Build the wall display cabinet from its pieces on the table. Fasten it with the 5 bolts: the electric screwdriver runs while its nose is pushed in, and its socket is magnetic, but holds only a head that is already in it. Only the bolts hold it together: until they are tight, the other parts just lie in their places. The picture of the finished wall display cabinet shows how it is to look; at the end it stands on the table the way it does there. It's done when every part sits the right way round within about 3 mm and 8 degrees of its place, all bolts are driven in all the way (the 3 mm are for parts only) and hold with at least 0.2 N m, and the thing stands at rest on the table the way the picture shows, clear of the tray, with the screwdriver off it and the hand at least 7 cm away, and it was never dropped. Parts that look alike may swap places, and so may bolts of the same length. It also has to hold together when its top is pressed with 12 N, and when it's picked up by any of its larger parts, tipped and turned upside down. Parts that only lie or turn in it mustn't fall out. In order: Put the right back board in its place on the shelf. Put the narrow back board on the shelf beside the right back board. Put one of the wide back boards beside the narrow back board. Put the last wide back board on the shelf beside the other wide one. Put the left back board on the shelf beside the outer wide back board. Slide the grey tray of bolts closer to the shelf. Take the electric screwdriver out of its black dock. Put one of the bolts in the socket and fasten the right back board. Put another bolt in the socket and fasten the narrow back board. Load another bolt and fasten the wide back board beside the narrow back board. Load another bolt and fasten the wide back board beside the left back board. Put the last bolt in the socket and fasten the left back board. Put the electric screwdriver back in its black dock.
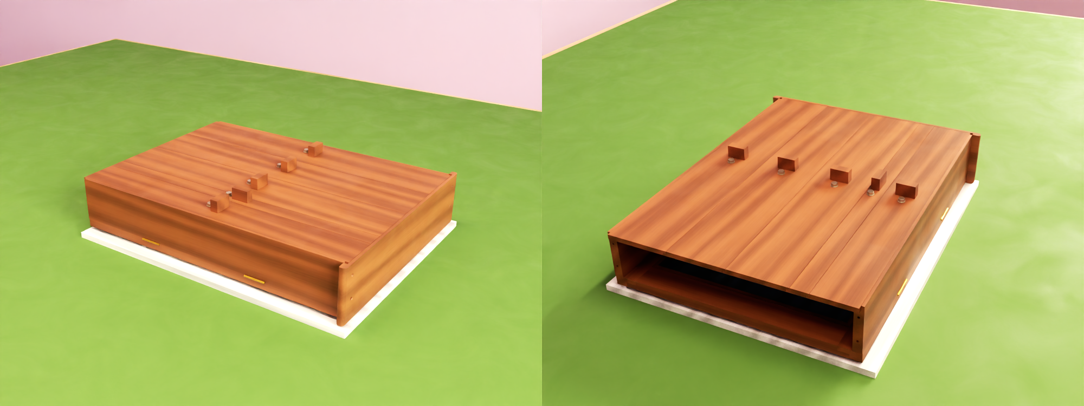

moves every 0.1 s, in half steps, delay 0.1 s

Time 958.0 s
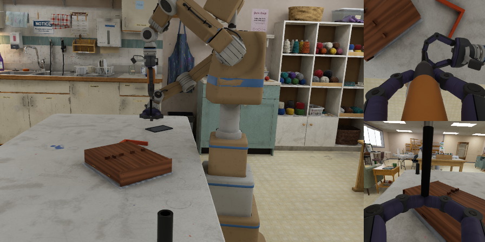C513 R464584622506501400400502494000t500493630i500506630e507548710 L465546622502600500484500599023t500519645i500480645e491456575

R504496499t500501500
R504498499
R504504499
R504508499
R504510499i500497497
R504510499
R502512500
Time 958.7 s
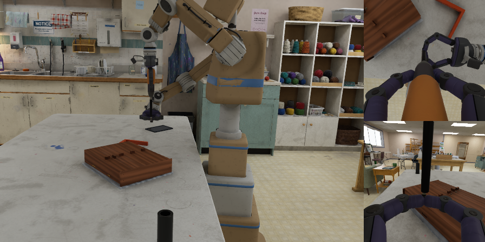C513 R465586622506500400400502494000t500493630i500506630e506548709 L465547622502600500484501599023t500519645i500480645e491456575

R502514500
R502510500
hold
hold
hold
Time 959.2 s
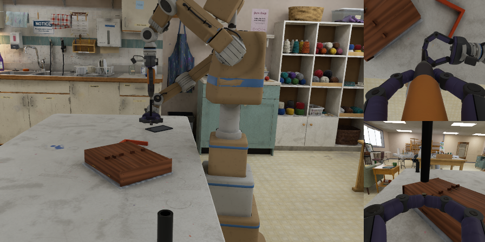C513 R464590622506500400400502494000t500493630i500506630e506548705 L465547622502600500484501599023t500519645i500480645e491456575

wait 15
Ri500497498
hold
hold
hold
hold
hold
hold
hold
hold
L506498497
L515500492502500502500
L517500493
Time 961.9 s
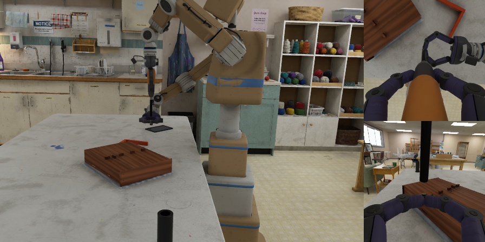C513 R464590622506500400400502494000t500493630i500506630e506548705 L465547622502600500484500599023t500519645i500480645e491456575

hold
hold
hold
hold
hold
hold
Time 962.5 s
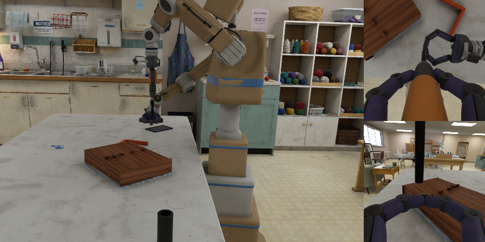C513 R464590622506501400400502494000t500493630i500506630e506548705 L467547621501600501484499599023t500519645i500480645e491455573

hold
hold
hold
hold
hold
hold
hold
hold
hold
hold
hold
hold
hold
hold
Li500540477
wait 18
Rt500501499
hold
hold
hold
hold
hold
hold
hold
Rt500502499i500495497
R506492501t500504498i500492496
R508490501i500492495
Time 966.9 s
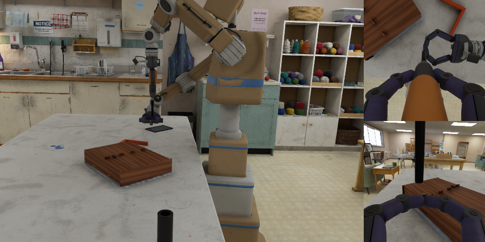C513 R464590622506501400400502494000t500493630i500506630e506548705 L467547621501600501484499599023t500519645i500480645e491455573

R510486500
R512484500
R510486500
R508486501
R508488499
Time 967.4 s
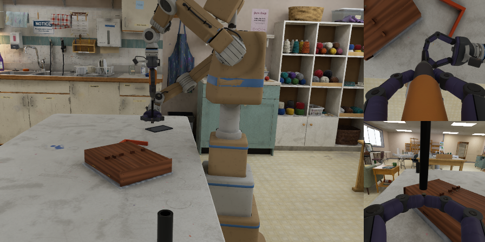C513 R466587622506501400400501494000t500493630i500506630e507549709 L467547621501600501484499599023t500519645i500480645e491455573

R506488499
R504490499
hold
R502494500
hold
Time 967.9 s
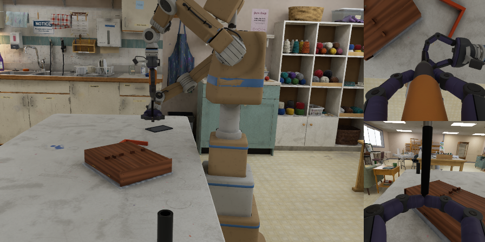C513 R466586622506501400400502494000t500493630i500506630e508549711 L467547621501600501484499599023t500519645i500480645e491455573

R504492499
hold
hold
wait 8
L504496497
L501496496500498500500
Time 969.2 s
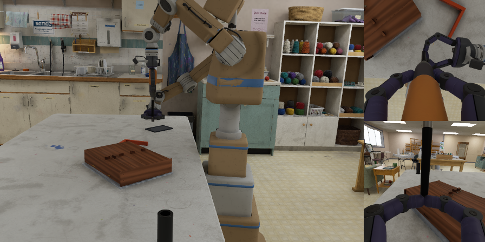C513 R466585622506501400400502494000t500493630i500506630e508549711 L467547621502600501484499599023t500519645i500480645e491455573

L502496498500472500500
L502496498500442500500
L502496498500424500500
L502496498500420500500
L502496500500418500500
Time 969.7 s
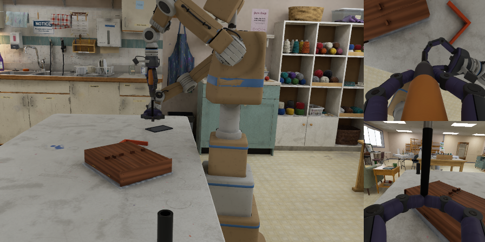C513 R466585622506500400400502494000t500493630i500506630e508549711 L466547621502600501451500587023t500519645i500480645e489457571

L504496497500420500500e491510497
L504496497500418500500
L504494497500418500500
L504494499498418500500
Rt500503498i500494496 L502496500498418500500
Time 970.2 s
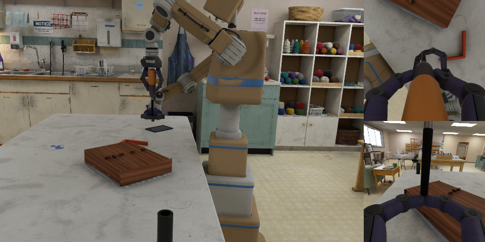C513 R466585622506501400400502494000t500493630i500506630e508549711 L465547621501600502405500530023t500519645i500480645e487460569

Rt500504498i500493495 L504496499500420500500
Ri500492495 L506496499500420500500
L506496497500418500500e501500504
L504496499500422500500e505494507
R504496501 L504496499500474500500
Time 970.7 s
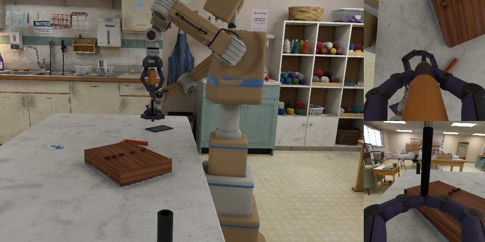C513 R466585622506501400400502494000t500493630i500506630e508549711 L465547620500600501410500457023t500519645i500480645e485463569

L502496502500536500500
L502496502500576500500
L504496499500584502500
L504496499500558502500
L502498500500524500500
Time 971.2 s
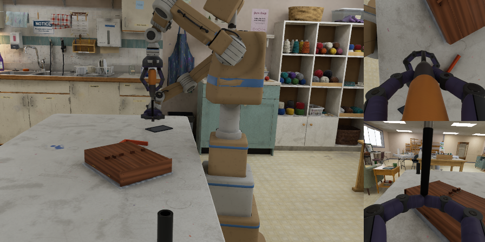C513 R466585622506501400400502494000t500493630i500506630e508550712 L465547621500600501401500484023t500519645i500480645e486461569

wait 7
Lt500472486
hold
Rt500503498i500493495
Ri500494496
Rt500502499i500495497
hold
Ri500496497
R502498500t500501499
R502500498
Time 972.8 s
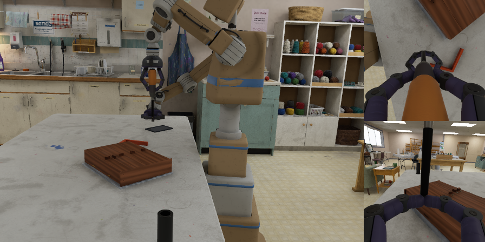C513 R466585622506500400400502494000t500493630i500506631e508550712 L465547621500600501400500494023t500519645i500480645e487460569

R504504497
R504508499i500497498
R504512501
R502512502
R502512502t500501500
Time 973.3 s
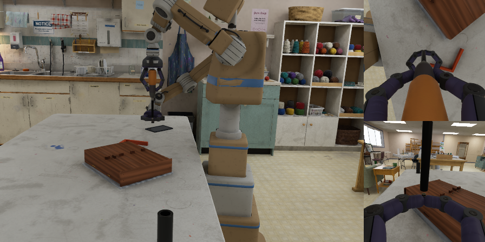C513 R466587622506500400400501494000t500492630i500506630e507549709 L465547621500600501400500494023t500519645i500480645e487460569

R504510499
R504504499
hold
hold
hold
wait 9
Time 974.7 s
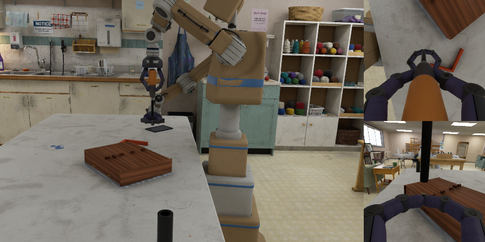C513 R466590622506501400400502494000t500492630i500506630e507549707 L465547621500600501400500494023t500519645i500480645e487460569

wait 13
L502496502
L503496508
L504498510502500502500
hold
hold
hold
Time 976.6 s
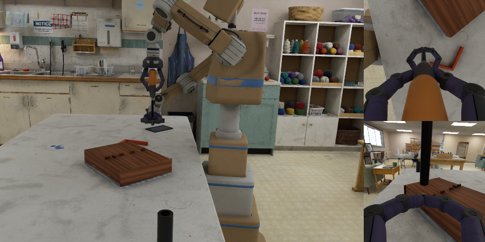C513 R466590622506500400400502494000t500492630i500506630e507549707 L465548622499600502400499494023t500519645i500480645e486461570

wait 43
Rt500502499i500496498
R504494501t500504498i500493496
R504492501t500505497i500492495
R503488504
R503484506
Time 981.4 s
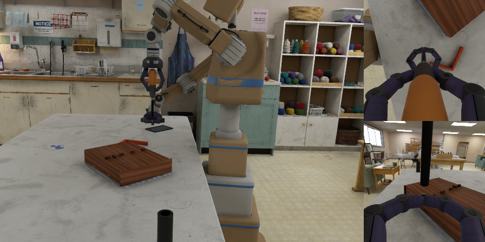C513 R466589622506501400400502494000t500493630i500506630e507549708 L465548622499600502400499494023t500519645i500480645e486461570

R503484508
R505486505
R505488503
R504488501
R504490499
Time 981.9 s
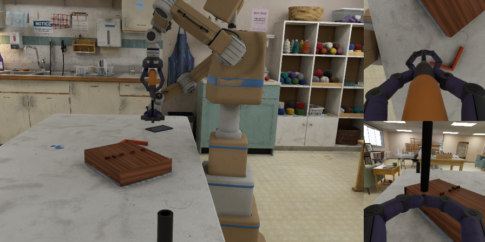C513 R466587623506501400400502494000t500493630i500506630e508549711 L465548622499600502400499494023t500519645i500480645e486461570

R502492500
R502492500
hold
R504494499
hold
hold
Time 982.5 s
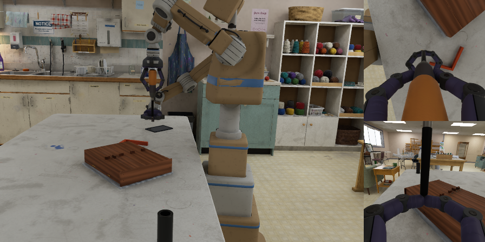C513 R466585623506501400400502494000t500493630i500506630e508549712 L465548622499600502400499494023t500519645i500480645e486461570

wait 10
L502498500500512500500
L502498500500542500500
L500498500500570500500
L500498500500582500500
Rt500504498 L500498502500582500500
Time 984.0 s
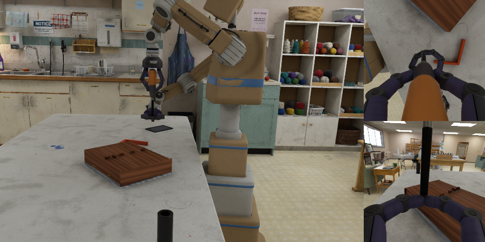C513 R466585623506501400400502494000t500493630i500506630e508549712 L465548623500600502402500521023t500519645i500480645e487460570

L502498502500580500500
L502496502500580502500
Rt500505497 L502496502500584502500
L500498502500582500500e513488516
L500498502500582500500
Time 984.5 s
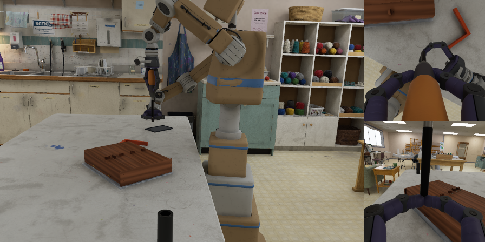C513 R466585623506500400400502494000t500493630i500506631e508549712 L466548623501600502443499582023t500519645i500480645e489457573

L502498502500582500500
L504498501500582500500
L502498500502582500500
L502498500502580500500
L504498501500556502500
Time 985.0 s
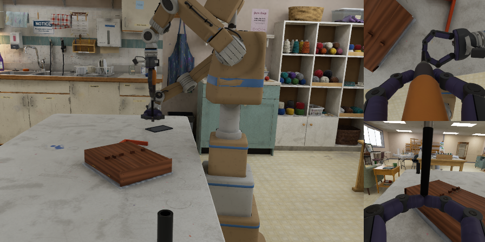C513 R466585623506500400400502494000t500493630i500506631e508549712 L467548623503600500514499599023t500519645i500480645e493454577

L504498499500492502500
L502498498500440500500
L502498498500418500500
L502500498500426500500
L502500498500458500500
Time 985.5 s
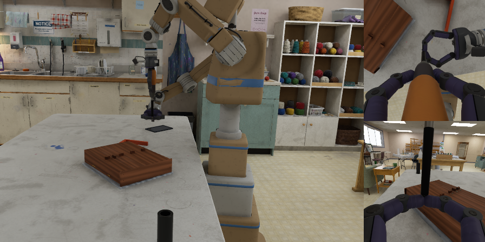C513 R466585623506500400400502494000t500493630i500506631e508549712 L466548623502600501502499600023t500519645i500480645e492455576

L504500499
hold
hold
hold
R502494500
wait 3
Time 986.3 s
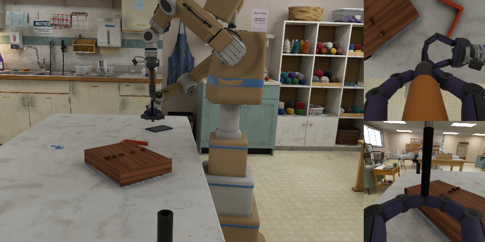C513 R466586624506500400400502494000t500492630i500506631e508549712 L466548623502600501484499599023t500519645i500480645e491456575

hold
Rt500504498i500493495
Rt500503498i500494496
Ri500495496
Rt500502499i500495497
Ri500496497
R504496499
R504500499
R502504500
R502508500
R504512499
R504512499
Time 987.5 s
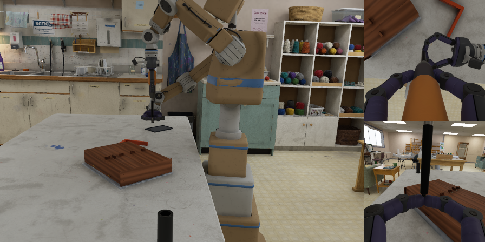C513 R466587623506500400400501494000t500492630i500506631e507549711 L466548623502600501484499599023t500519645i500480645e491456575

R504514499
R504510501
R504504499
hold
hold
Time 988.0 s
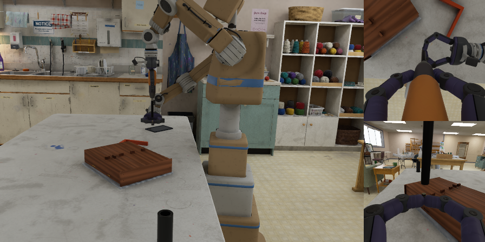C513 R466590623506500400400502494000t500492630i500506631e507549708 L466548623502600501484499599023t500519645i500480645e491456575

hold
hold
hold
hold
hold
hold
hold
hold
hold
hold
hold
hold
hold
hold
hold
hold
hold
hold
hold
hold
hold
hold
hold
hold
hold
hold
Ri500497498
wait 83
Li500540478
hold
hold
hold
hold
hold
hold
hold
hold
hold
hold
hold
hold
hold
hold
hold
hold
hold
hold
hold
hold
hold
hold
L506496499500498502500
L514496496e503494495
Re498498502 L516496496500500502500
L512496496
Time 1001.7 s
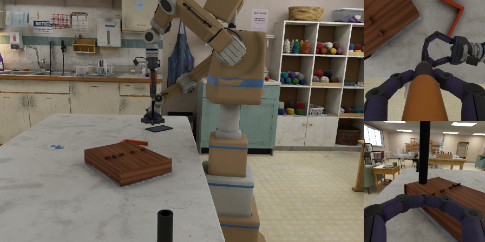C513 R466590623506500400400502494000t500492630i500506631e507549708 L468548623501600501483499599023t500519645i500480645e491455575

hold
hold
hold
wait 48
Ri500495496
R504494499t500505497i500492494
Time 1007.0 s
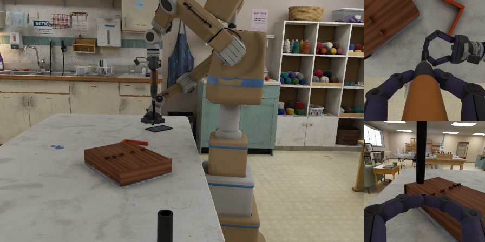C513 R466590623506500400400502494000t500492630i500506631e507549709 L468548623501600501484499599023t500519645i500480645e492455574

R506492499
R508488501
R510484500
R508486501
R508486501
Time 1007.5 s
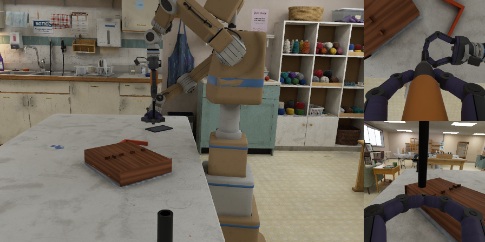C513 R467589623506501400400502494000t500493630i500506630e508550711 L468548623501600501484499599023t500519645i500480645e492455574

R504488501
R504490499
R504492499
R504492499
R502492500
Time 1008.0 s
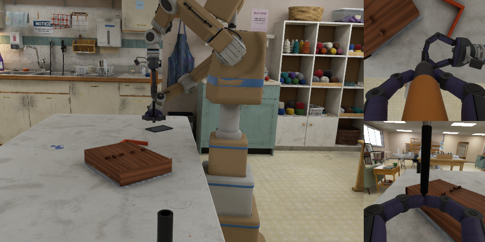C513 R467587624506501400400502494000t500493630i500506630e509550713 L468548623501600501484499599023t500519645i500480645e492455574

hold
hold
R504494499
hold
hold
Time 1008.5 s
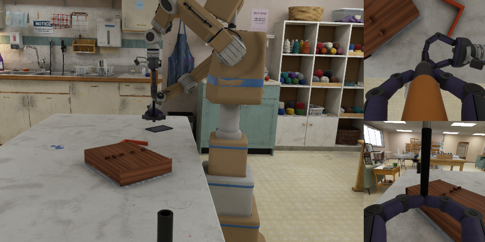C513 R467586624506501400400502494000t500493630i500506630e509550714 L468548623501600501484499599023t500519645i500480645e492455574

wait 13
L504496499
L506494499500488502500
L504494497500456502500
L502496498500430500500
R502498500 L502496498500420500500
L502496498500420500500
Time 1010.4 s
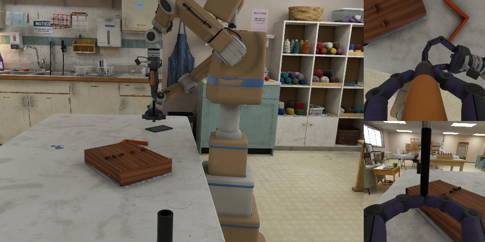C513 R467586624506500400400502494000t500493630i500506631e509550714 L468548623500600501457499590023t500519645i500479645e491456573

L504496499500420500500
L502496500500418500500e492510499
L504496497500420500500
L504494497500420500500
L503496495500418500500
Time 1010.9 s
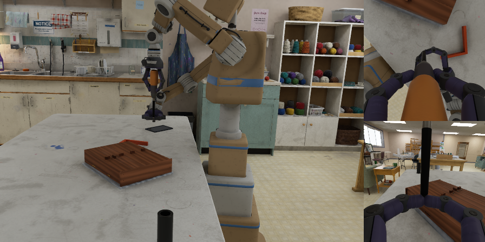C513 R467586624506501400400502494000t500493630i500506630e509550714 L467548623500600501410499544023t500519645i500479645e488459571

L504496497500416500500
L504496499500420500500
L506496499500420500500e495510507
L506496499500418500500
L506494499500442500500
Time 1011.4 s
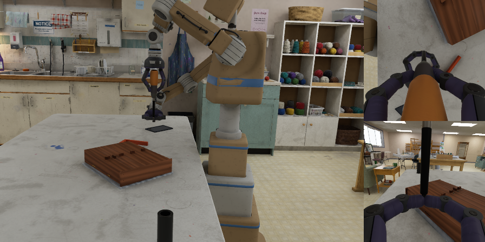C513 R467586624506501400400502494000t500493630i500506631e509550714 L467548622499600500406499465023t500519645i500479645e486462570

L504494499500508500500
L502496500500562500500
L502498500500582500500
L502498500500574500500
L500496500500542500500
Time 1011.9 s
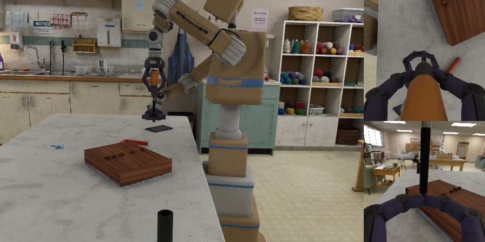C513 R467586624506501400400502494000t500493630i500506630e509550714 L467548622499600501403499476023t500519645i500479645e486462570

hold
L502498500
hold
hold
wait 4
Rt500504498i500492495
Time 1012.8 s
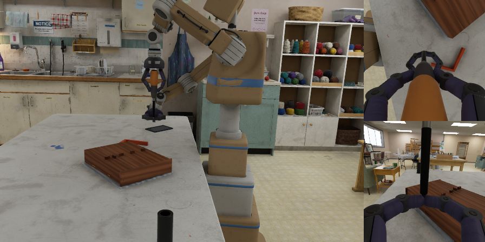C513 R467586624506500400400502494000t500493630i500506631e509550714 L467548622499600501400499494023t500519645i500479645e486461570

Rt500503498i500493496
Ri500494496
Rt500502499i500495497
hold
R504498499i500496497
R504500499
R504502499
R502506500
R502510500
R502514500
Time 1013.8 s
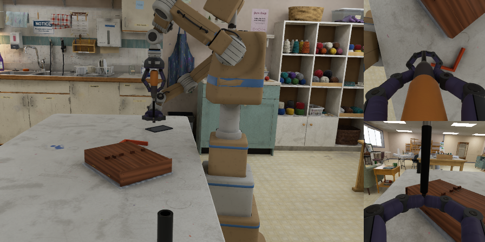C513 R467587624506500400400502494000t500493630i500506631e509550713 L467548622499600501400499494023t500519645i500479645e486461570

R504514501
R504516501
hold
Ri500496498
hold
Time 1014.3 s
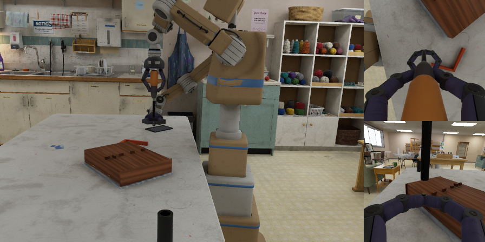C513 R467591624506500400400502494000t500493630i500506631e508550709 L467548622499600501400499494023t500519645i500479645e486461570

Rt500501499
hold
hold
hold
Ri500497498
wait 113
L503498506e504496510
L502500512
L502498512i500540477
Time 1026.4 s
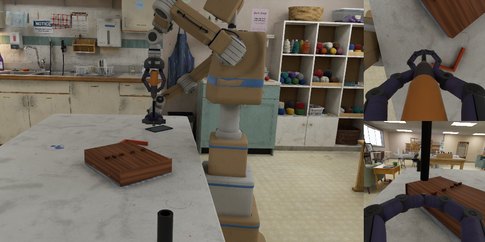C513 R467591624506501400400502494000t500492630i500506631e508550709 L467549623499600501400499494023t500519645i500479645e486461571

hold
hold
R504498499 L502496498
hold
L502496500
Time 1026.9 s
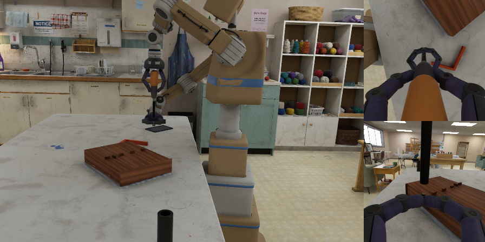C513 R467591624506500400400502494000t500492630i500506631e508550709 L467549624499600501400499494023t500519645i500479645e487461573

hold
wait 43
R502494500t500504498i500494496
R502490502t500505498i500492495
R504488501t500505497
R505484503i500492494
